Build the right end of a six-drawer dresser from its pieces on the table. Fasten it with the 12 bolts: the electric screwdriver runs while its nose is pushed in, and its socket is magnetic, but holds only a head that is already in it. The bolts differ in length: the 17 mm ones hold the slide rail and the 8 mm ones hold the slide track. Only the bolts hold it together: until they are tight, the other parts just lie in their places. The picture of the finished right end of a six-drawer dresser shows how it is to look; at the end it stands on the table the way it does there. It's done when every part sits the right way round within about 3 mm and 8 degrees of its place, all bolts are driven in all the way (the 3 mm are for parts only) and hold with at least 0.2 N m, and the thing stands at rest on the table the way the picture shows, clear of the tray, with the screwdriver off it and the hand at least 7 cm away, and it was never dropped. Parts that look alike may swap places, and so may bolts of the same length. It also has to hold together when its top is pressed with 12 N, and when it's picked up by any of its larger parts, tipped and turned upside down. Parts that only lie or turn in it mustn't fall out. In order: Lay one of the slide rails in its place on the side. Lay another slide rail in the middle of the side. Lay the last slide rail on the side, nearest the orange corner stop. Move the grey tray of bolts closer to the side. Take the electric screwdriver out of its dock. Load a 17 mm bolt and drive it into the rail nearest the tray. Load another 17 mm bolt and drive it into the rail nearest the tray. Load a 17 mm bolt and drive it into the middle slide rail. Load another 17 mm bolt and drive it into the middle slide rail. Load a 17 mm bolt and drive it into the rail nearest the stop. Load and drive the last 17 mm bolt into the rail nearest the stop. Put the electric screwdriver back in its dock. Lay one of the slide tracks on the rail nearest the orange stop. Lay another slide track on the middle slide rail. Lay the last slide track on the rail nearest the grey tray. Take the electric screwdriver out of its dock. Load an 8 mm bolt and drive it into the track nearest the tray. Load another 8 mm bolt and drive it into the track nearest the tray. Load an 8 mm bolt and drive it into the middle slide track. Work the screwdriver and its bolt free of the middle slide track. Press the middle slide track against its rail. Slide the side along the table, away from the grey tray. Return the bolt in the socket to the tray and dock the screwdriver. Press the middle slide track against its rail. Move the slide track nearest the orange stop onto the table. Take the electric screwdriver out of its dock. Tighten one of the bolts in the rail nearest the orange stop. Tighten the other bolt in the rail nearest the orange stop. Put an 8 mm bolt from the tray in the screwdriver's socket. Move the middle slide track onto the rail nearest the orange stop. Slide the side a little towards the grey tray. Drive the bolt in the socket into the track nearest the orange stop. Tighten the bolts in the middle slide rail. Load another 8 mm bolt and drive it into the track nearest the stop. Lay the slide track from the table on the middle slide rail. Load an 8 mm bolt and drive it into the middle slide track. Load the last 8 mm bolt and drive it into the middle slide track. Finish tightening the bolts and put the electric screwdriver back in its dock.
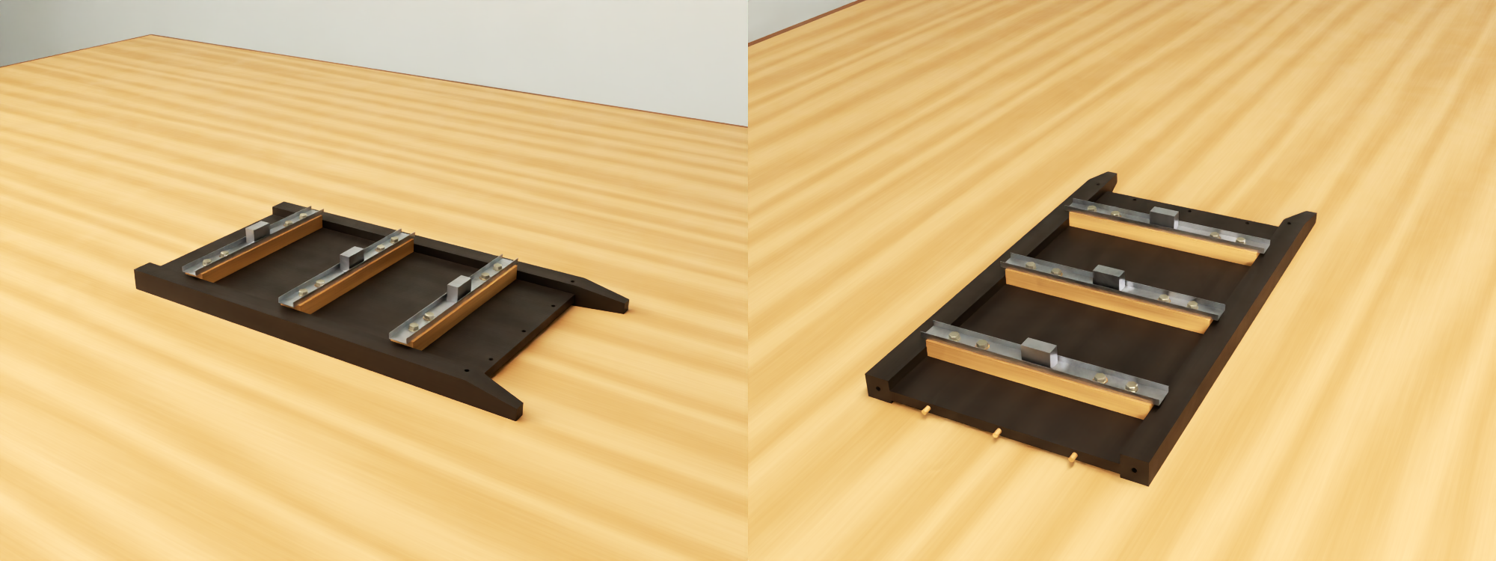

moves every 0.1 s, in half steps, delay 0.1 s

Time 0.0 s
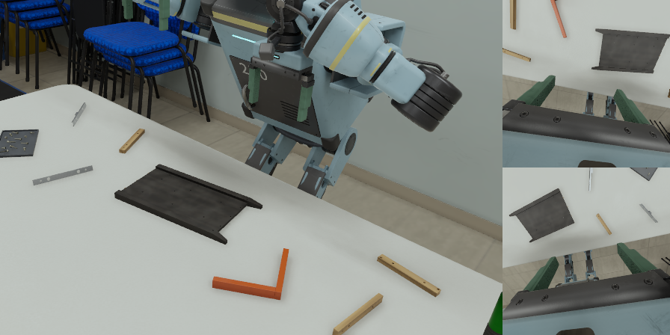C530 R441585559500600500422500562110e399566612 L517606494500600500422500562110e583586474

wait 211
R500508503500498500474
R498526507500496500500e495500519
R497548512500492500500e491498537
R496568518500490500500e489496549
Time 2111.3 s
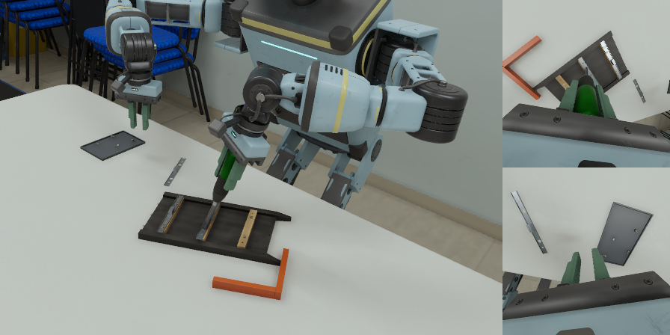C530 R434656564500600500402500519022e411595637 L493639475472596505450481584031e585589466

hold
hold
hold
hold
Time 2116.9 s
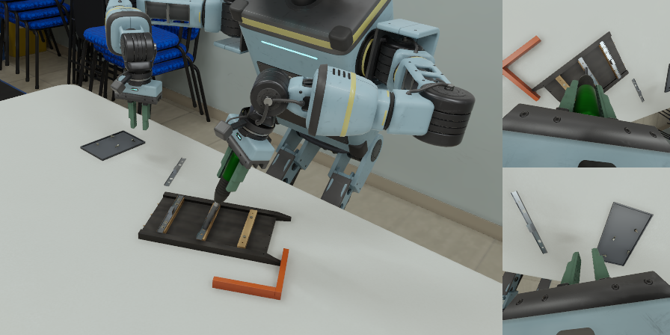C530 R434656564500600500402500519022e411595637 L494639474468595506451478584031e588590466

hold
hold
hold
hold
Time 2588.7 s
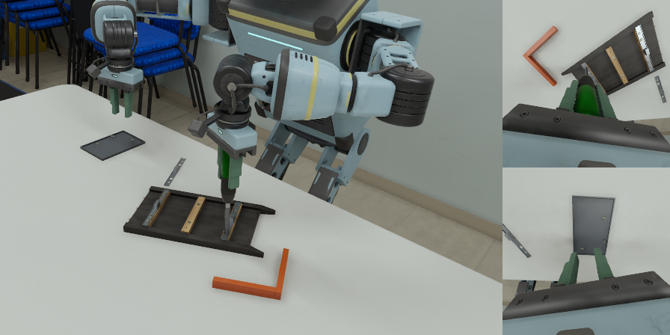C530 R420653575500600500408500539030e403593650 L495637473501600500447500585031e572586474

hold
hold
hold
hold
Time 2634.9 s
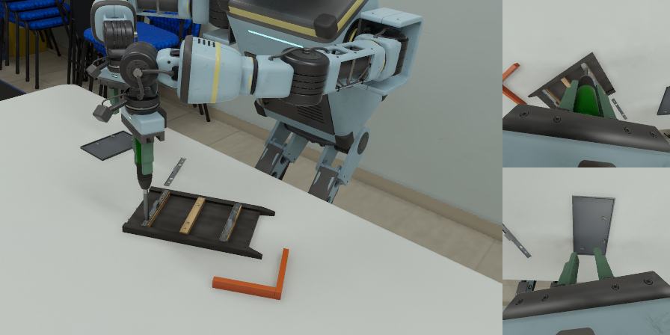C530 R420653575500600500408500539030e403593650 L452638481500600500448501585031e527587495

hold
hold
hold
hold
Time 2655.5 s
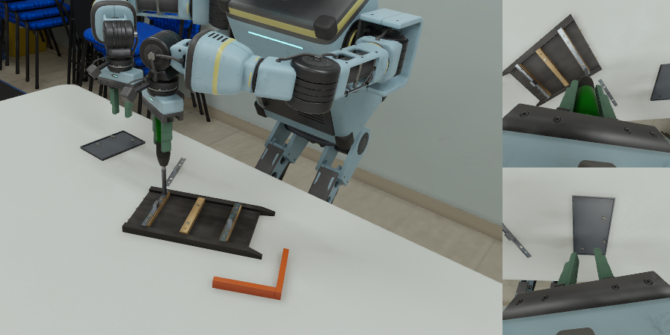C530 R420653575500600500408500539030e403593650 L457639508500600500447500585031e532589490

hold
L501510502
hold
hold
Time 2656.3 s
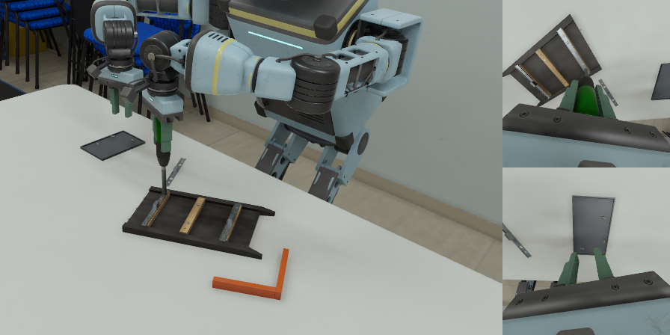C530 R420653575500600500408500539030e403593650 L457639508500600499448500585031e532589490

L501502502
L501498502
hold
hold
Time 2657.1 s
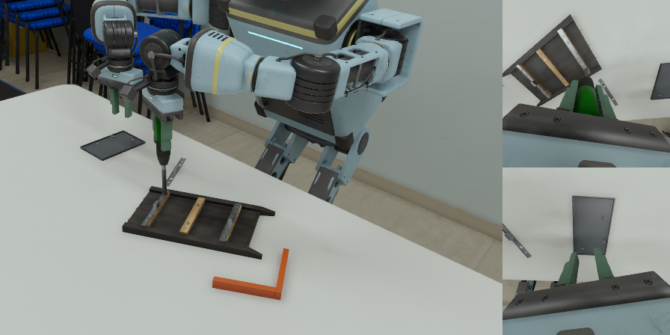C530 R420653575500600500408500539030e403593650 L457639508500600499448500585031e532589490

hold
hold
hold
hold
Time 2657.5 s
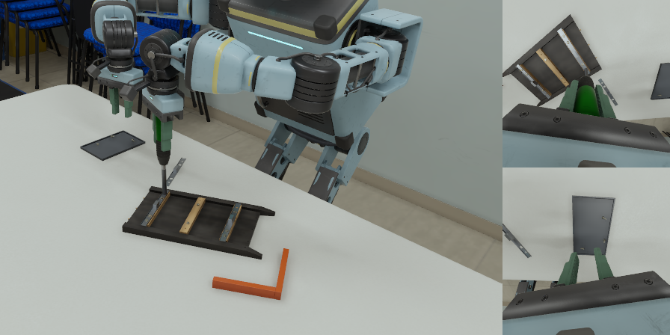C530 R420653575500600500408500539030e403593650 L457639508500600499448500585031e532589490

hold
hold
hold
hold
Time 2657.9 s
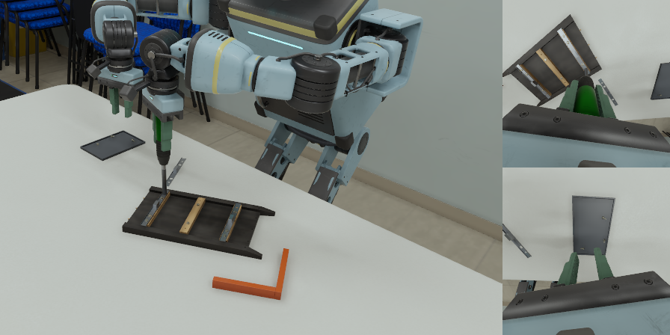C530 R420653575500600500408500539030e403593650 L457639508500600499448500585031e532589490

hold
hold
hold
hold
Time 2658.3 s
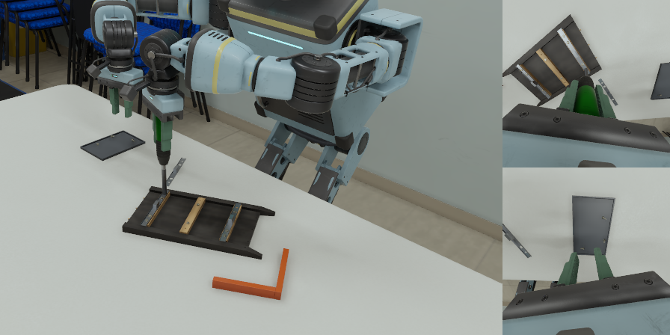C530 R420653575500600500408500539030e403593650 L457639508500600499448500585031e532589490

hold
hold
hold
hold
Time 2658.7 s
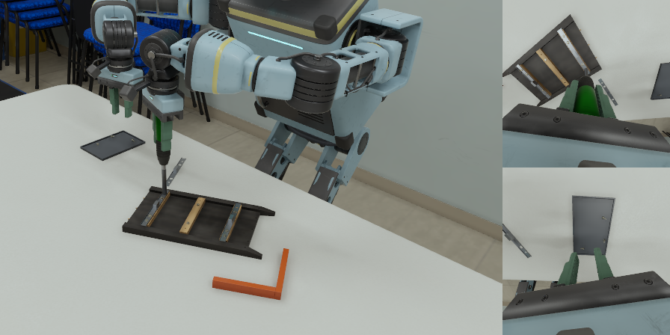C530 R420653575500600500408500539030e403593650 L457639508500600499448500585031e532589490

hold
hold
hold
hold
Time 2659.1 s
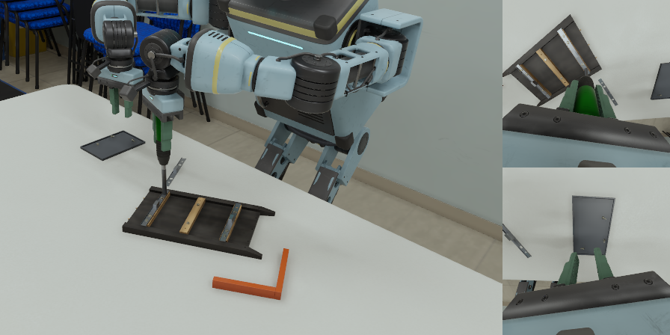C530 R420653575500600500408500539030e403593650 L457639508500600499448500585031e532589490

hold
hold
hold
hold
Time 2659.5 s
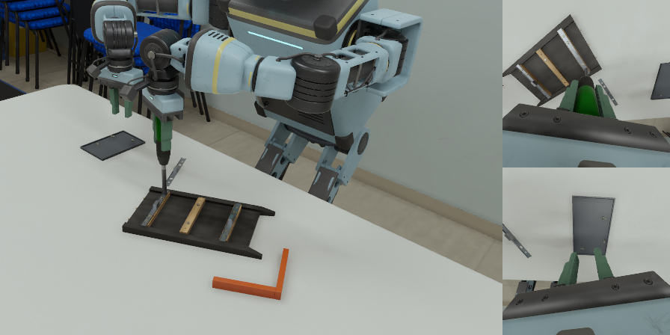C530 R420653575500600500408500539030e403593650 L457639508500600499448500585031e532589490

hold
hold
hold
hold
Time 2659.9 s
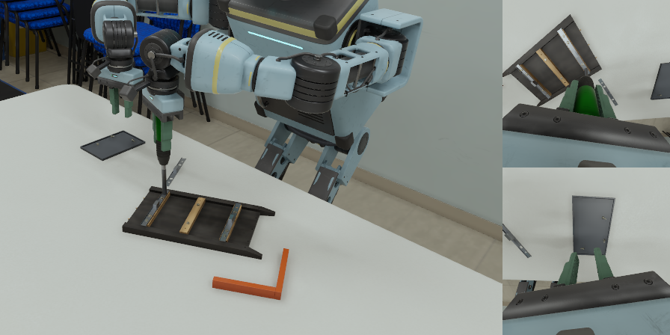C530 R420653575500600500408500539030e403593650 L457639508500600499448500585031e532589490

hold
hold
hold
hold
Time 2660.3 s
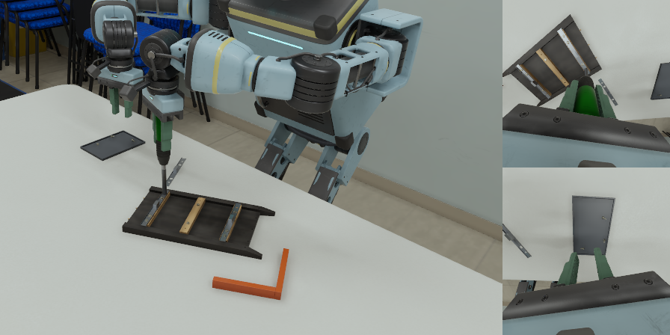C530 R420653575500600500408500539030e403593650 L457639508500600499448500585031e532589490

hold
hold
hold
hold
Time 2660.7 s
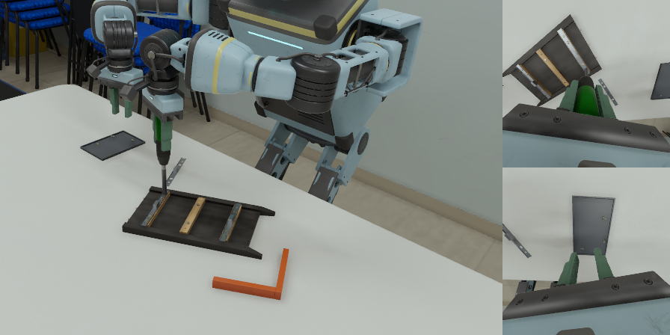C530 R420653575500600500408500539030e403593650 L457639508500600499448500585031e532589490

hold
hold
hold
hold
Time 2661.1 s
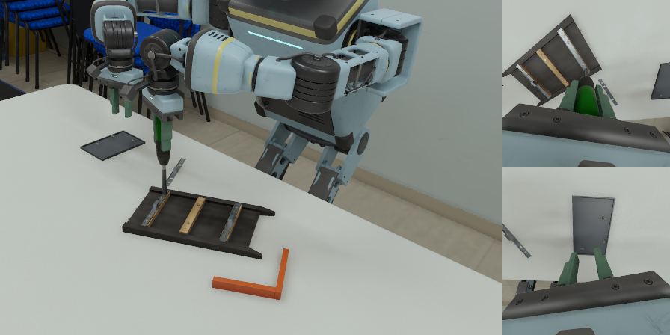C530 R420653575500600500408500539030e403593650 L457639508500600499448500585031e532589490

hold
hold
hold
hold
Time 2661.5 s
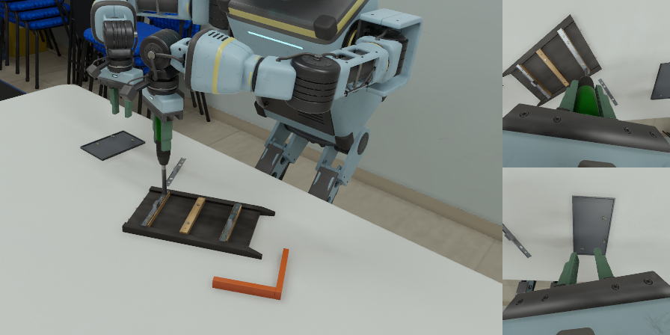C530 R420653575500600500408500539030e403593650 L457639508500600499448500585031e532589490

hold
hold
hold
L501500502
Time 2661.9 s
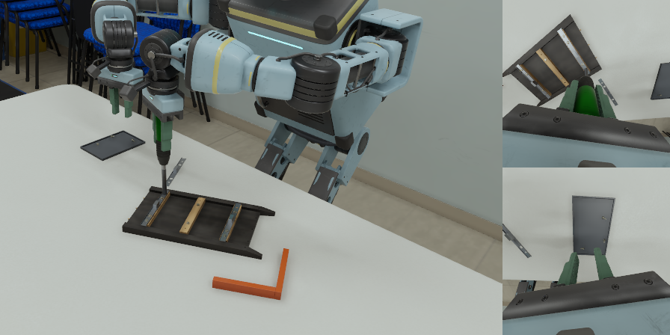C530 R420653575500600500408500539030e403593650 L457639508500600499448500585031e532589490

L500500497506500498500e498496501
L499498488515500496500
L496500478524500494500
L491502469528500493500
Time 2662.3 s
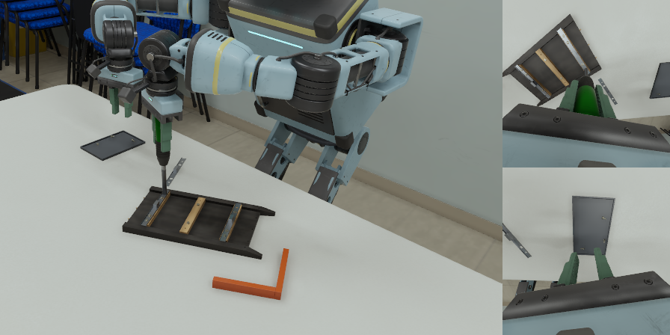C530 R420653575500600500408500539030e403593650 L457639507501600504448497585031e532589490

L490504465529500492500
L489504466529500495500
L490504467528500496500
L492506471525500496500
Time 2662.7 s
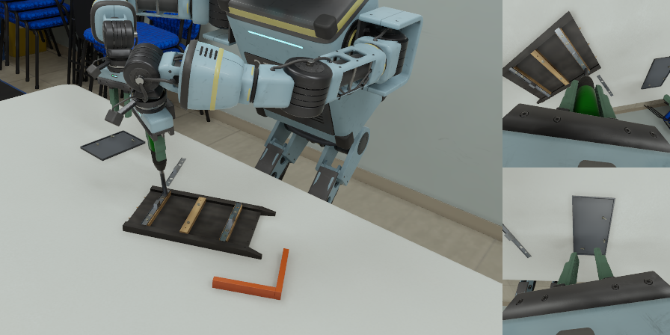C530 R420653575500600500408500539030e403593650 L455640500506596526447481583031e528593493

L493506475522500496500
L494504479518500496500
L499500486513498497500
L502498493507498499500e462490549
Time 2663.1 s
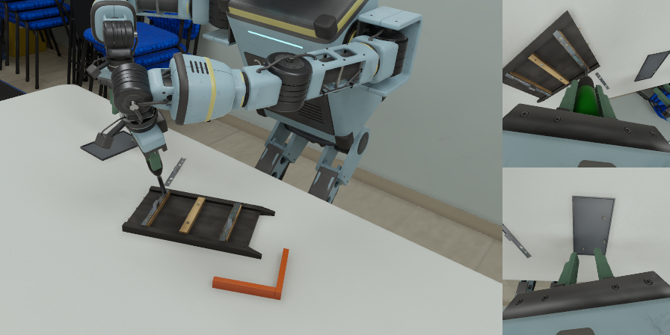C530 R420653575500600500408500539030e403593650 L454641495509590543447468578031e519593503

L502492496
L501486502499500498500e505492494
L502478503494500499500
L502476509488500501500
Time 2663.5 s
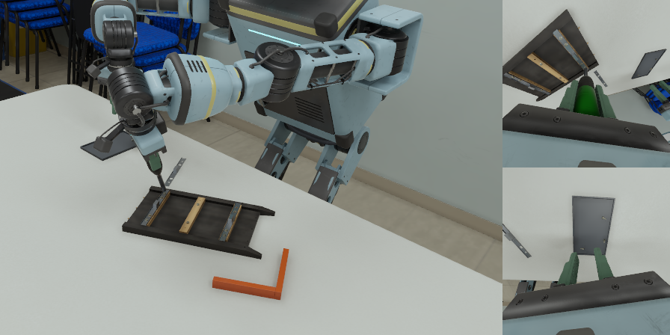C530 R420653575500600500408500539030e403592650 L454640494509589546446466577031e515591509

L501478512481500505500e550488443
L502476519472500507500
L503470523465500507500
L502466526462500509500
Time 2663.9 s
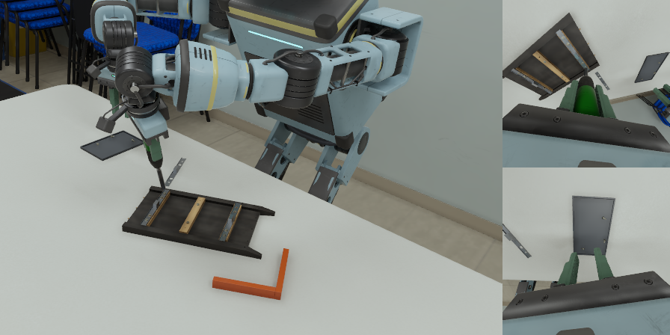C530 R420653575500600500408500539030e403593650 L454635496507594532447476581031e525589496

L502470529459500509500
L502484526465500507500
L501510514480500503500e508488497
L501526504493500501500
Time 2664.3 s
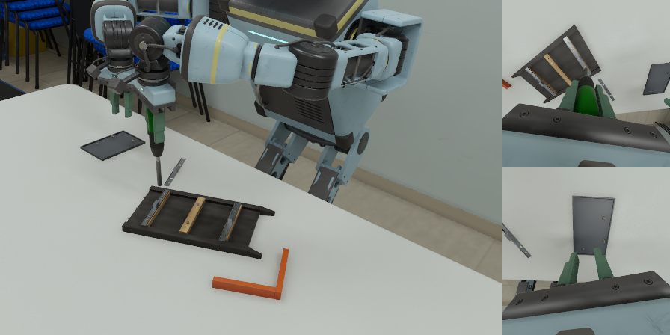C530 R420653575500600500408500539030e403593650 L455630502501600504448498585031e530583492

L500516500
hold
hold
hold
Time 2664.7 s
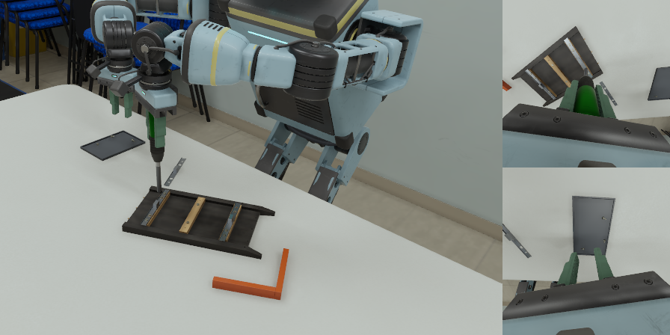C530 R420653575500600500408500539030e403593650 L455633502501600500448500585031e531583492

hold
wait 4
L500500500498500501500
hold
hold
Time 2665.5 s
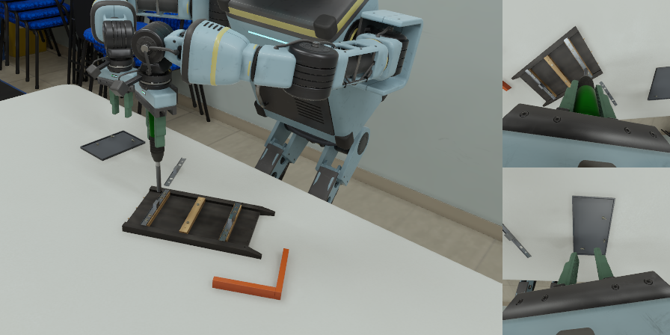C530 R420653575500600500408500539030e403593650 L455634503500600500448500585031e531583492

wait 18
L501498502
L506502505
L515506509
L512510509
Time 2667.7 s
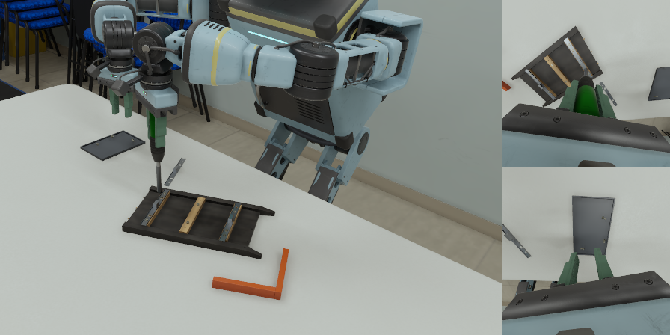C530 R420653575500600500408500539030e403593650 L455634503500600500448500585031e531583491

L505512504
L500510500
L498506501
L498502501
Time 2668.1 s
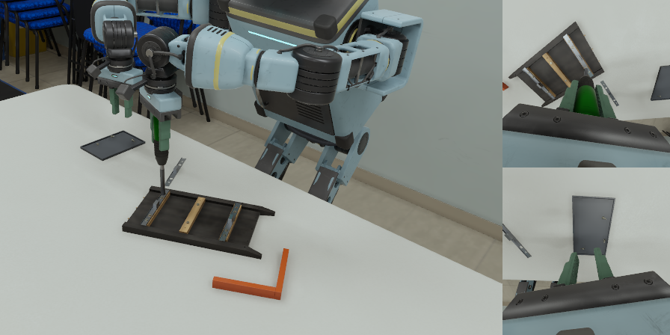C530 R420653575500600500408500539030e403593650 L457636504500600500448500585031e532585490

hold
hold
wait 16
L500500500
L502500499
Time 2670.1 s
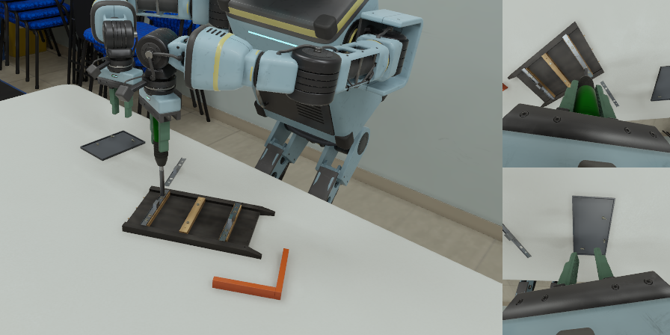C530 R420653575500600500408500539030e403593650 L457637504500600500448500585031e532585491

L502500499
L502500499
L500502500
L499502498
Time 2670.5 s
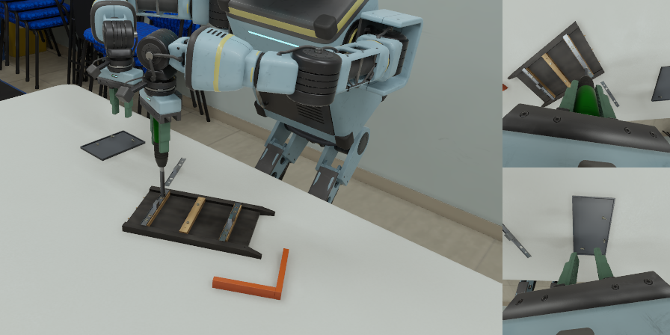C530 R420653575500600500408500539030e403593650 L457637504500600500448500585031e533585490

hold
hold
hold
hold
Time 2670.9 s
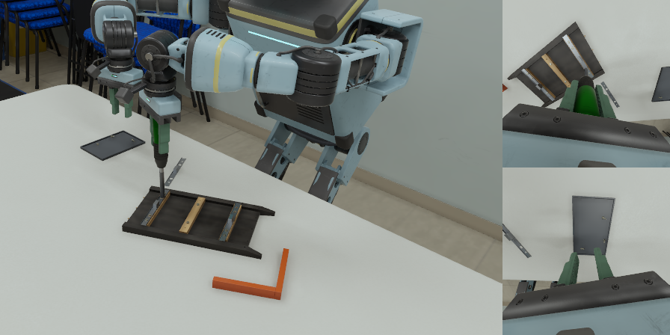C530 R420653575500600500408500539030e403593650 L457638504500600500448500585031e532586490

hold
hold
hold
hold
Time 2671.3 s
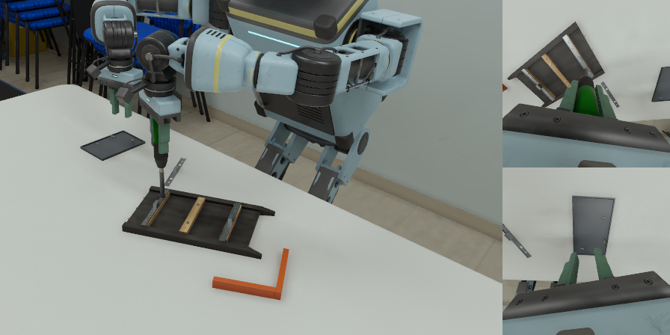C530 R420653575500600500408500539030e403593650 L457638504500600500448500585031e532586490

L501500502
L501502502
L501504502
L501506502
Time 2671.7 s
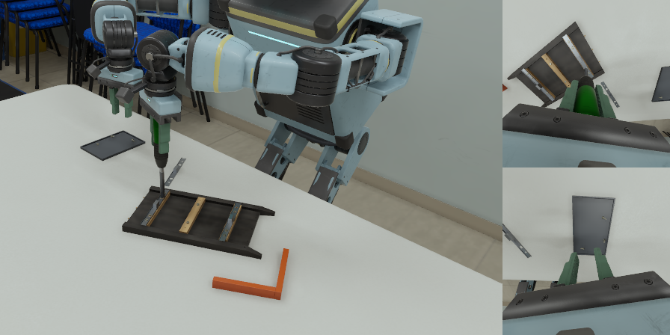C530 R420653575500600500408500539030e403593650 L457638504500600499448500585031e532586490

hold
hold
hold
hold
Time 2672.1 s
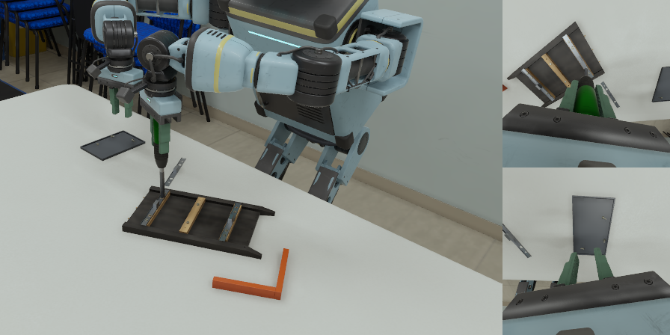C530 R420653575500600500408500539030e403593650 L457638504500600499448501585031e533586490

hold
hold
hold
hold
